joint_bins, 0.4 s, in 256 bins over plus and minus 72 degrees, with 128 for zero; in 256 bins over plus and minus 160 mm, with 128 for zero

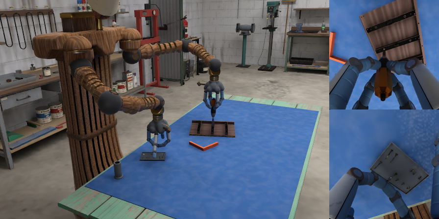R joints 35 82 -114 126 68 -76 -104, 468 -61 53, 0 0 -100, -94 -34 0, 0, tips 0 -6 162, 136 0 166, 0 7 162, -128 0 170. L joints 65 94 -100 108 91 -78 -2, 638 377 199, 0 -2 -100, -71 70 -1, 25, tips 0 21 179, 22 0 178, 0 -24 179, -22 0 178. Torso joints 318. Base. Camera 1338 -1448 866, -48 81 -33, 87 50 -3

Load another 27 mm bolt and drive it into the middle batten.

128 129 130 129 130 127 128 0 128 128 128 128 128 128 128 128 128 128 128 128 128 128 128 128 128 128 128 12 128 128 127 128 128 128 128 128 128 128 128 128 128 128 128 128
